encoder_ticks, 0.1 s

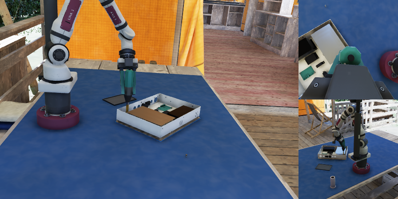R joints -25 16 130 -52 56 118, 285 13 142, 8 -46 -88, -98 -18 0, 34. Camera 283 -1167 557, 7 93 -35, 100 -5 8
1762,2226,3529,1460,2690,3392,34

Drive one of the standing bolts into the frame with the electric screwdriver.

1762,2226,3528,1460,2692,3393,0
